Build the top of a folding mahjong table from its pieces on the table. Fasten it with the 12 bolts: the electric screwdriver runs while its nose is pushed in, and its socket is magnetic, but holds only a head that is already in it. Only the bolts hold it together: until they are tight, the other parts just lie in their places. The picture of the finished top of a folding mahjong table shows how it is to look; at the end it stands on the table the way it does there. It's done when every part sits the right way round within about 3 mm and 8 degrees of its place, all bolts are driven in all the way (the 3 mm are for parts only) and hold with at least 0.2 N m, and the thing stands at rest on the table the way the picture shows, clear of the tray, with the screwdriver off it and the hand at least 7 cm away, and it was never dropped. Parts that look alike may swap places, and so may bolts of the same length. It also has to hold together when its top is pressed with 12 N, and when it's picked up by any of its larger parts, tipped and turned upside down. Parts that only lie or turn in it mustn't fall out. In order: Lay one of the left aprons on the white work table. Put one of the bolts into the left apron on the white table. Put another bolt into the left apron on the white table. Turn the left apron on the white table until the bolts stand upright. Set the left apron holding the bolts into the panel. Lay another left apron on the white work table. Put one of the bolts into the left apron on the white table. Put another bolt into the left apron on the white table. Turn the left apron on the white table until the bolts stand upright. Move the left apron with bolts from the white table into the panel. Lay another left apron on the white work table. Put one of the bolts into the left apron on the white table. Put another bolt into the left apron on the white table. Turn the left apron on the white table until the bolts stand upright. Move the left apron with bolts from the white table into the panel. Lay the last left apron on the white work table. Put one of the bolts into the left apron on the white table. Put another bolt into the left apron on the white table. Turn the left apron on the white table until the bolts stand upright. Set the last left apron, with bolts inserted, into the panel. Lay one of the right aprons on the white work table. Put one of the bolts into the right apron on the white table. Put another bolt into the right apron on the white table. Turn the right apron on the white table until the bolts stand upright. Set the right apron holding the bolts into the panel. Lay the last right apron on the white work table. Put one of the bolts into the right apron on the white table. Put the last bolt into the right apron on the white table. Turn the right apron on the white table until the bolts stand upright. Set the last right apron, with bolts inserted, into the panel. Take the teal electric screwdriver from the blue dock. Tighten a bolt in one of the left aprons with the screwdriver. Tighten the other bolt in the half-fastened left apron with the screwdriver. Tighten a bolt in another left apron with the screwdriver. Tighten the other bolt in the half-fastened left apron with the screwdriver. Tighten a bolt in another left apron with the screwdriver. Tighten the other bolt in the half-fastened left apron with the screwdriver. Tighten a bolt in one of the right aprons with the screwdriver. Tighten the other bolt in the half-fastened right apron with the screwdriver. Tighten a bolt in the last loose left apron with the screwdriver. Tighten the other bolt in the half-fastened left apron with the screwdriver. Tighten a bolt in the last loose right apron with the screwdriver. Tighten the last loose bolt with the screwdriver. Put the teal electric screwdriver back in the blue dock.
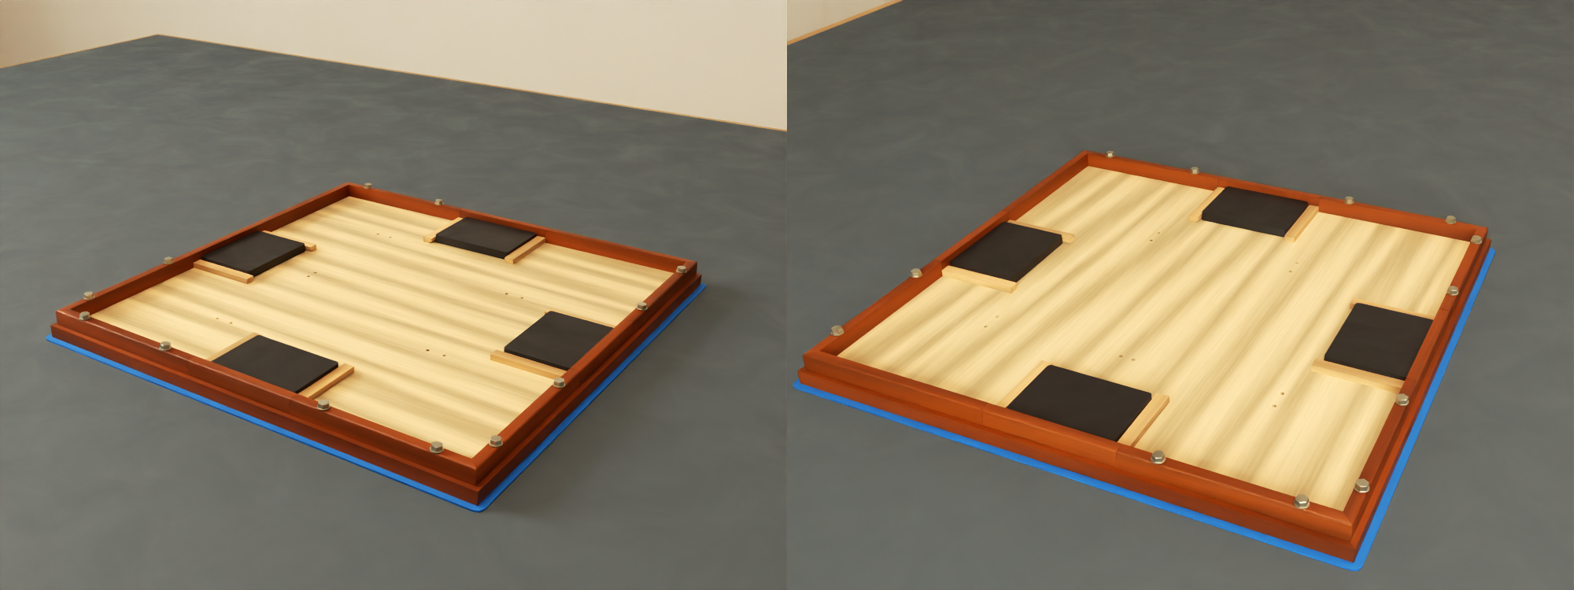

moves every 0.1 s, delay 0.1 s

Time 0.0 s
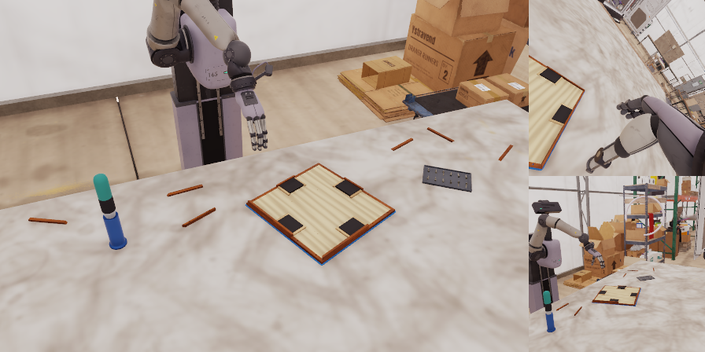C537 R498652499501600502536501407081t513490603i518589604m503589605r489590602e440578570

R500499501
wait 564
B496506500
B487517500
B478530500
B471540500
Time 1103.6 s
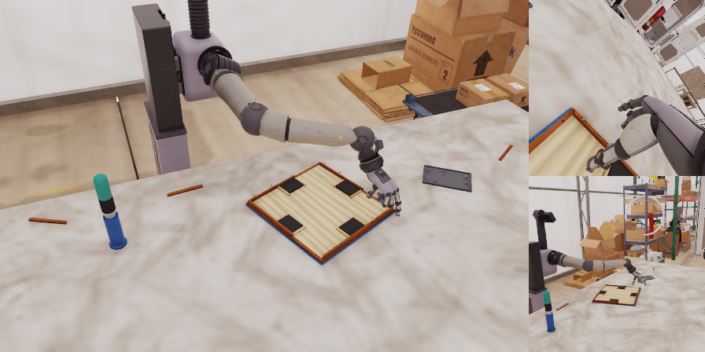C537 R586707497500600501566501425060t513490603i513588604m505536564r492534555e496659532

Rm500501498
hold
R499494501
R499488502t500504501i500498501
R497482510t500510500i499489498
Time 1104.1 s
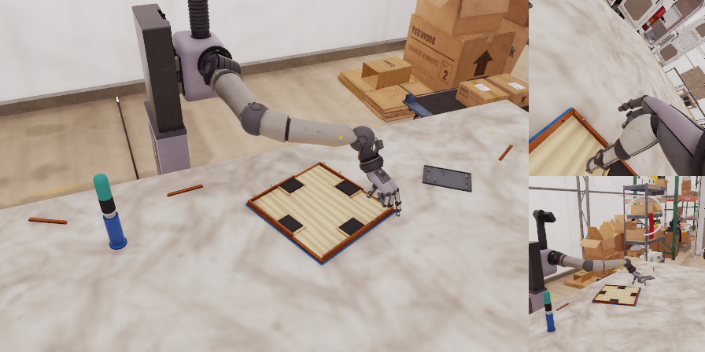C537 R586707497500600501566501425061t513489603i513588604m505536562r492534555e496659532

R494478520500502500500t500514495i499482489
R490481534500504500500t500514488i500485487e487514496
R485488546500505500500t500511488i501490490
R483495555500506500500t500510492i501490497
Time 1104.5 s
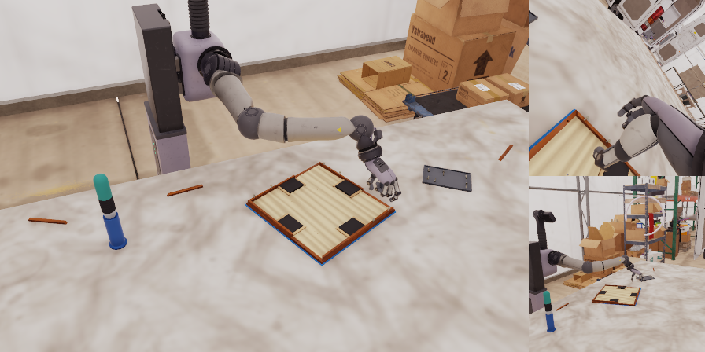C537 R584700505500600501564501423034t513506596i513569593m505536562r492534555e492664531

R482498559500507500500t501511496i501490499
R482499561500507500500i501495500
R481500561500507500500t502509499i501495500
R481500561500506500500t500499500i500499500
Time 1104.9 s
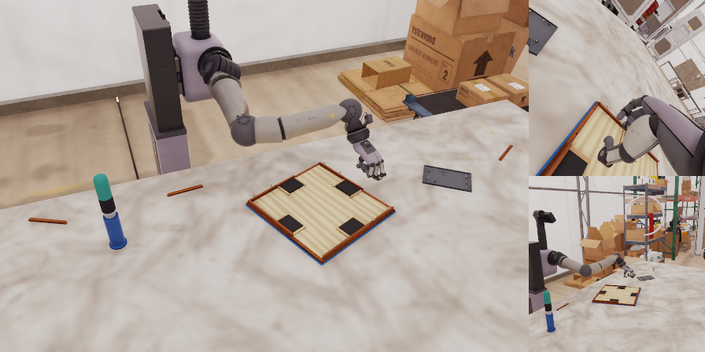C537 R578699522500600501559500419019t514517591i514560592m505536562r492534555e489668530

R481500561501506501500t499499500i500496499m500500498r500500498
R481500562501506501500t499500499i500495498m500500497
R481500562501507501500t500502499i501495499r500500497
R482500560500507501500t501503499i501496499m500500497
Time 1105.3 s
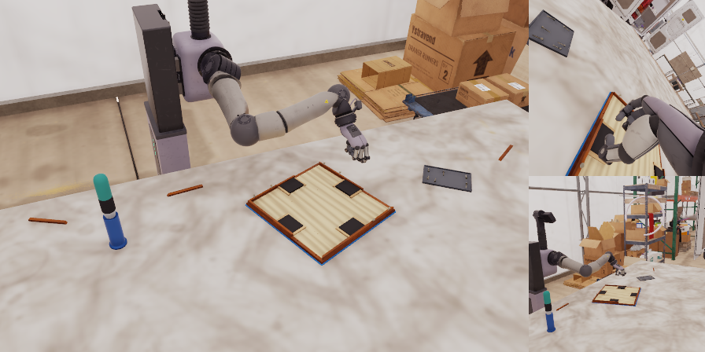C537 R571699542500600501552500415015t513518590i514556591m505537561r492534554e490667530

R482500558500506501500t500503500m500500497r500500498
R483501553501505501500t500503500r500500498
R485500546501505501500t500499501i499503502m500500499r500500499
R489500535t501501501m500500505r500500504e519471509
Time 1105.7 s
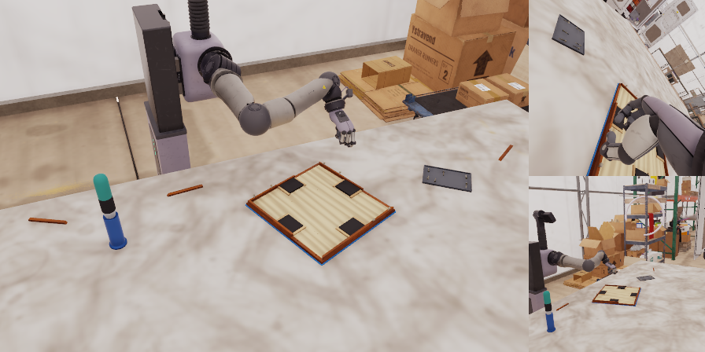C537 R564699564500600501545500411009t514522590i515552590m505537557r492534551e498656533

R493500524500503500500i499503501
R496500513
R498500506
hold
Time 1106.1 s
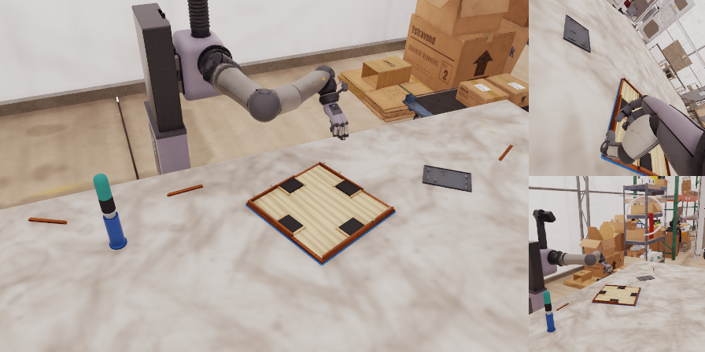C537 R561699572500600500542500409010t515523591i514556591m505536562r492534555e502650535

hold
R499499501
hold
B499500500
B494500500
B486500500
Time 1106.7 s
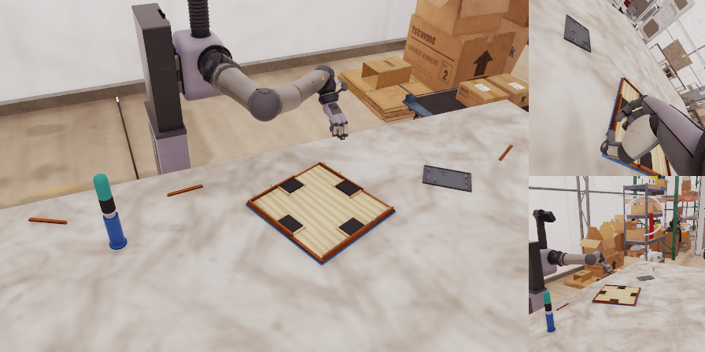C537 R561699572500600501542501409010t515523591i514556591m505536562r492534555e501650535

B477500500
R497498500500500500500 B470500500
B462500500
B456500500
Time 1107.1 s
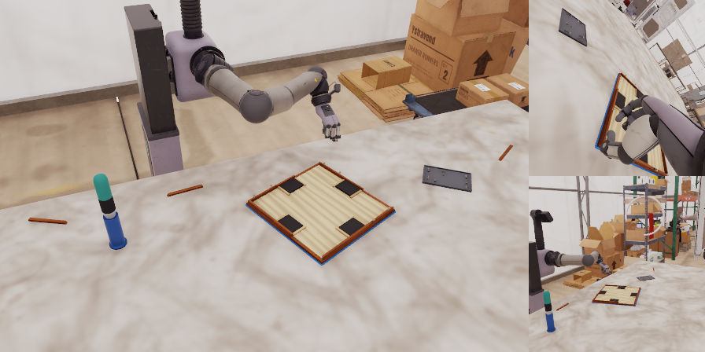C537 R553699569500600501542501409010t515523591i514556591m505536562r492534555e494650532

B449500499
B444500499
B439500500
B435500500
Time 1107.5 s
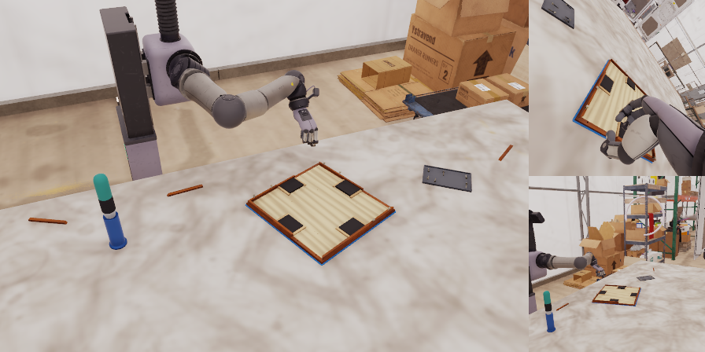C537 R534699561499600501542501409010t515523591i514556591m505536562r492534555e475650524

B431501500
B428501500
B427500499
B426500499
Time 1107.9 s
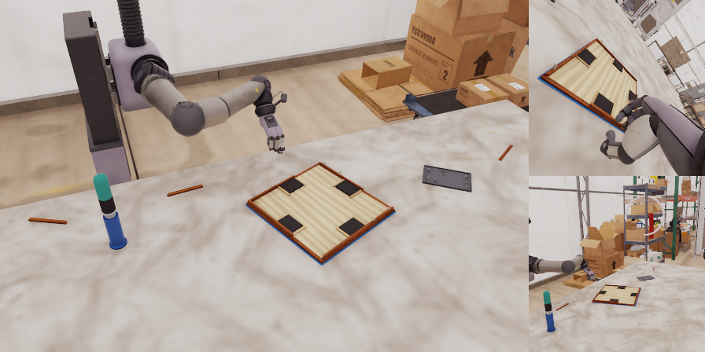C537 R503699549500600501542501409010t515523591i514556591m505536562r492534555e441650511

B427500500
B428500500
B429500500
B432500499
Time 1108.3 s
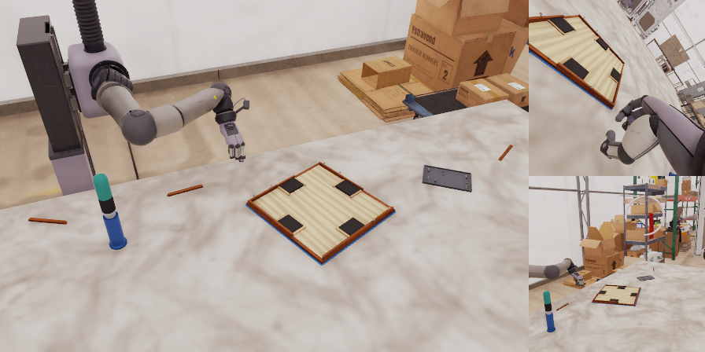C537 R474699538500600501542501409010t515523591i514556591m505536562r492534555e412650500

B436500499
B441500500
B445500500
B451500500
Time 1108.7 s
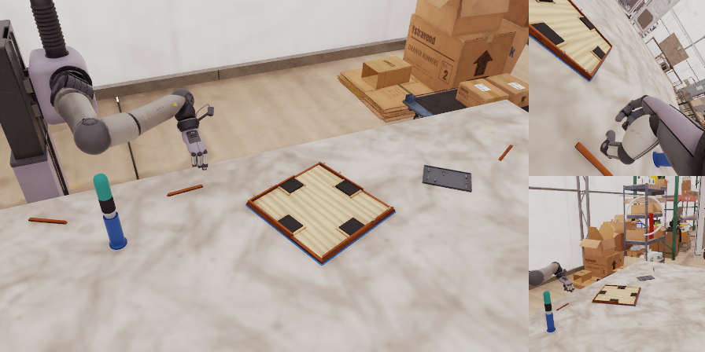C537 R452699529500600501542501409010t515523591i514556591m505536562r492534555e394650493

B458500500
B465500500
B473500500
B480500500
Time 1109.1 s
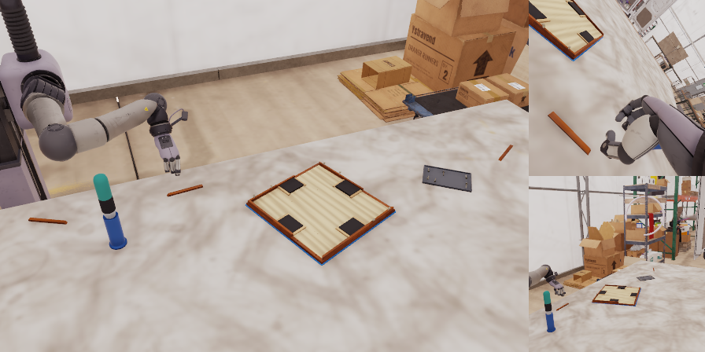C537 R433699521500600501542501409010t515523591i514556591m505536562r492534555e374650485

B488500500
hold
hold
hold
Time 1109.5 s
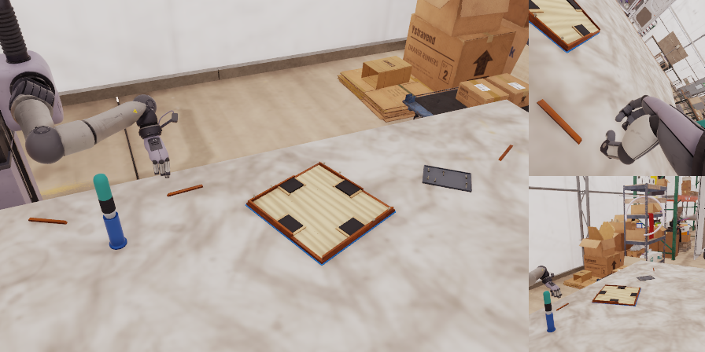C537 R429699520500600501542501409010t515523591i514556591m505536562r492534555e371650484

hold
hold
hold
hold
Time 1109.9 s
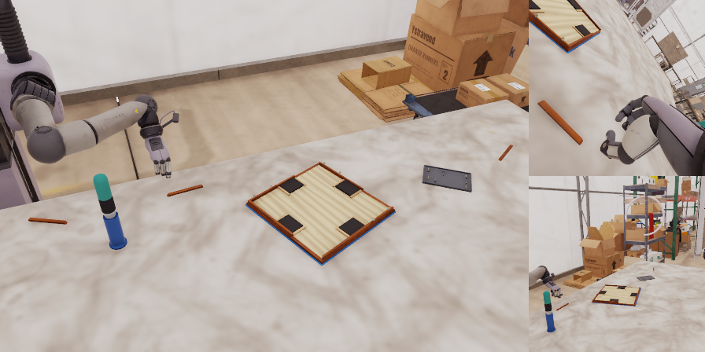C537 R430699520500600501542501409010t515523591i514556591m505536562r492534555e371650484

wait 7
R499501501
R496507501
R492516500
R487528500
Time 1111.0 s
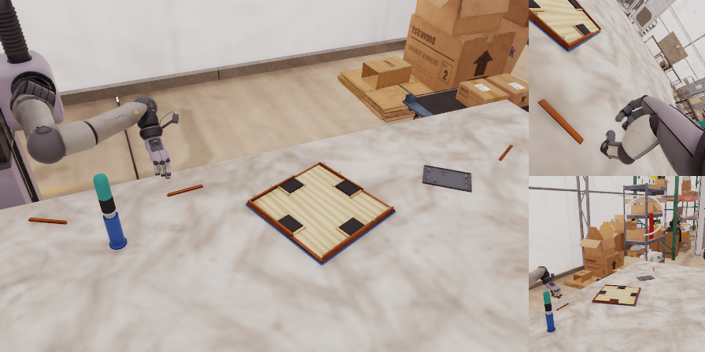C537 R429702520499600501542501409010t515523591i514556591m505536562r492534555e371650483

R484535500
R484536500
R486531501
R489523501
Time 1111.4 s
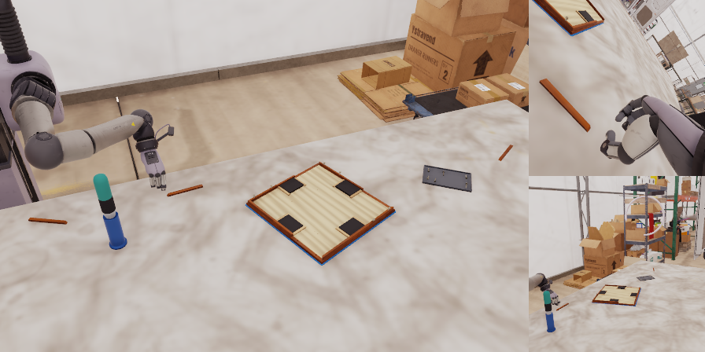C537 R424712520499600500541501409010t515523591i514556591m505536562r492534555e369653482

R493514501
hold
hold
hold
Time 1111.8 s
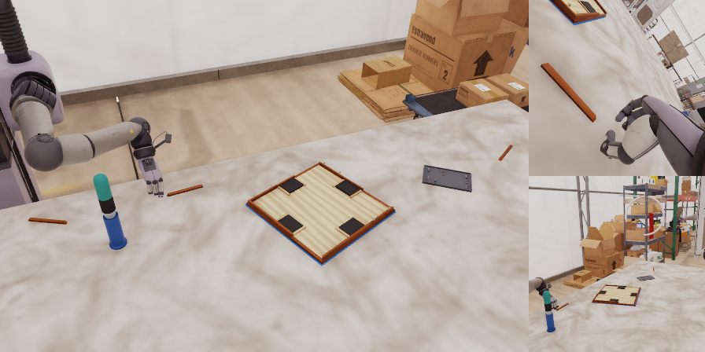C537 R422717520500600501542501409010t515523591i514556591m505536562r492534555e369655482

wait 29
R503500502
R508501505
R518502509
R529504515500499500500
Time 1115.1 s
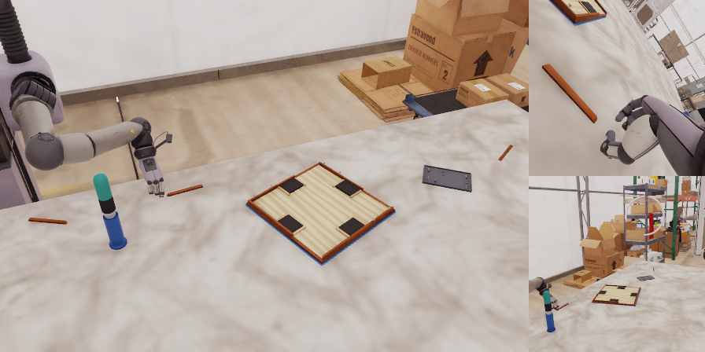C537 R424718520500600501541501409010t515523591i514556591m505536562r492534555e372651484

R538505518
R543507521501499500500
R536508518
R521510512
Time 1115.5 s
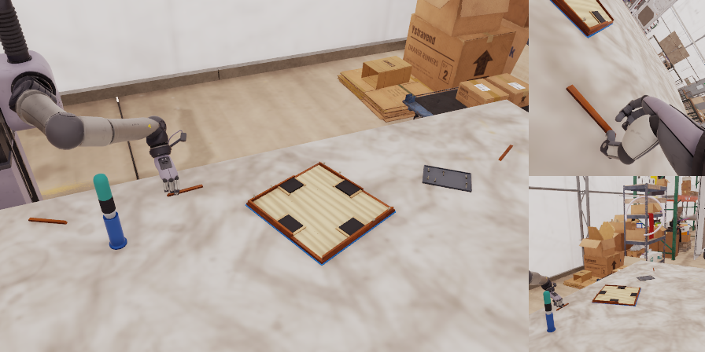C537 R436720526499600501542501409010t515523591i514556591m505536562r492534555e386642496

R508509505
R501507501
hold
R499502501
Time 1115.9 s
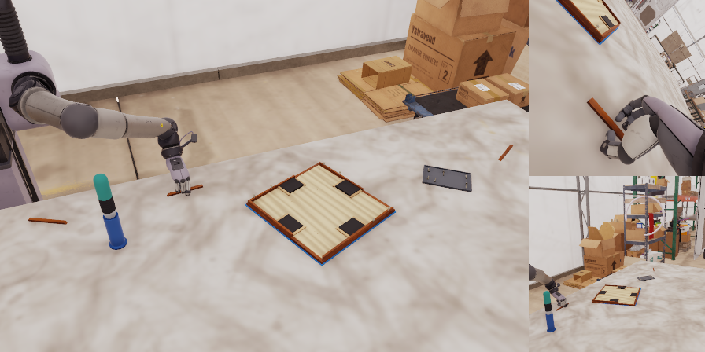C537 R440723528499600501542502409010t515523591i514556591m505536562r492534555e388642499

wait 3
Ri500500501
Rt499499500
hold
hold
R499501501
R499502501t500504500i500496501
Rt500503499i500498500
Rt501505498i501496498m500500498r500500498
